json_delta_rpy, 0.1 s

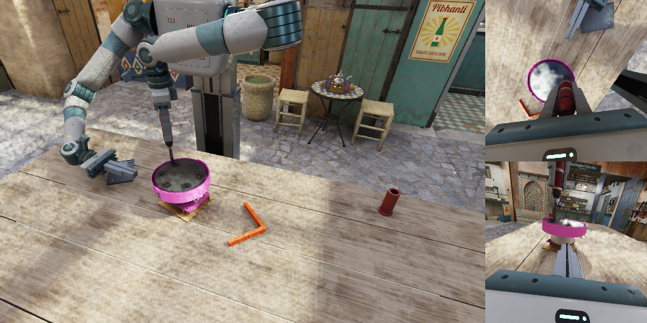R 540 -36 84, -1 99 -10, 100 1 -1, 3. L 486 103 246, -1 0 -100, -82 -58 1, 30. Base. Camera 1125 578 698, -76 -26 -59, -33 94 2

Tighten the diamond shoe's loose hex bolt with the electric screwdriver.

{"right": {"position": {"x": 0.4, "y": -0.1, "z": -0.3}, "grip": 0.05}, "left": {"position": {"x": -2.4, "y": 3.0, "z": 2.3}, "grip": 0.15}}
